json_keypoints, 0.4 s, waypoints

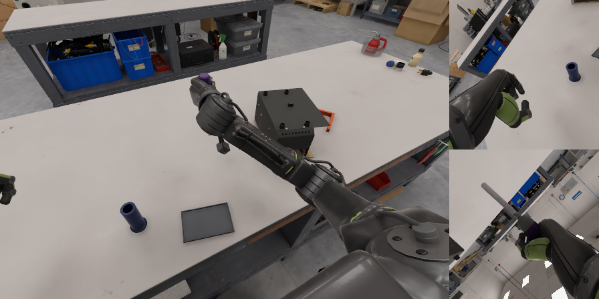R 602 -264 290, 60 -79 -9, 76 60 -25, 0, tips 35 64 103, 20 39 66, 5 38 67, -9 33 64, -22 32 61. L 450 255 243, 3 -2 -100, -87 50 -4, 6, tips 17 -32 106, 18 -62 108, 6 -44 74, -10 -40 66, -21 -39 60. Base. Head -26 46. Camera 95 -35 606, 62 -31 -72, -44 -90 0
{"right": {"points": [529.7, -168.8, 300.9, 594.4, -270.0, 292.7, 609.6, -257.9, 287.7], "thumb": [34.9, 64.2, 102.6], "index": [20.4, 39.3, 66.3], "middle": [5.4, 37.8, 66.9], "ring": [-9.3, 32.9, 63.7], "little": [-21.9, 31.5, 60.6]}, "left": {"points": [445.6, 257.2, 362.8, 438.4, 261.4, 242.4, 461.0, 248.5, 243.4], "thumb": [17.2, -31.9, 106.3], "index": [17.9, -62.1, 107.7], "middle": [6.1, -43.7, 74.5], "ring": [-10.0, -40.3, 66.0], "little": [-21.5, -39.5, 59.5]}, "base": [0.0, 0.0, 0.000], "head": [-0.458, 0.802]}

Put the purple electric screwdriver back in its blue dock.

{"right": {"points": [463.4, -30.4, 280.8, 540.2, -122.7, 272.1, 553.7, -108.8, 267.0], "thumb": [34.2, 65.0, 102.3], "index": [20.4, 46.4, 56.4], "middle": [5.8, 45.8, 56.5], "ring": [-10.6, 42.7, 50.6], "little": [-21.9, 39.5, 47.6]}, "left": {"points": [445.4, 257.6, 362.5, 438.2, 261.9, 242.1, 460.8, 249.0, 243.1], "thumb": [17.2, -31.4, 106.7], "index": [17.9, -61.9, 107.4], "middle": [6.3, -43.4, 74.1], "ring": [-10.0, -40.4, 65.6], "little": [-21.3, -39.5, 59.3]}, "base": [-0.1, 0.0, 0.000], "head": [-0.456, 0.802]}
